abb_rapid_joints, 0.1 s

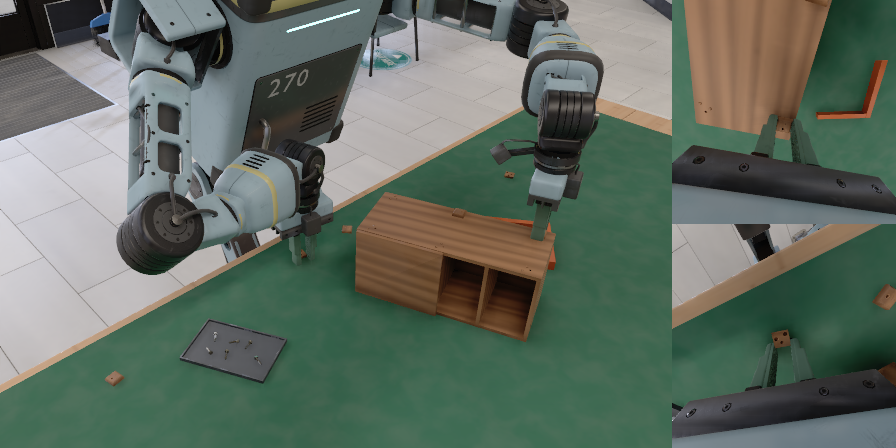R joints 76 37 -104 137 44 -89 -65, 218 -126 12, 0 0 -100, 18 98 0, 20. L joints 107 18 -93 73 86 -85 -104, 574 95 150, 0 0 -100, -35 94 0, 20. Torso joints 445. Base. Camera 945 -726 752, -59 56 -58, 69 72 -1
T_ROB_R: MoveAbsJ [75.5,37.1,-103.7,137.2,44.2,-89.0,-65.2], vmax, fine, tool0;
T_ROB_R: g_MoveTo 19.8;
T_ROB_L: MoveAbsJ [106.6,18.4,-92.5,73.4,86.1,-84.7,-104.4], vmax, fine, tool0;
T_ROB_L: g_MoveTo 20.1;
Set_torso [445.3];
Set_base [0.0,0.0,0.0];

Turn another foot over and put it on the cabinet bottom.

T_ROB_R: MoveAbsJ [75.5,37.1,-103.8,137.1,44.1,-88.8,-65.3], vmax, fine, tool0;
T_ROB_R: g_MoveTo 10.3;
T_ROB_L: MoveAbsJ [106.5,18.4,-92.6,73.3,86.0,-84.5,-104.4], vmax, fine, tool0;
T_ROB_L: g_MoveTo 34.1;
Set_base [-0.1,0.1,0.0];
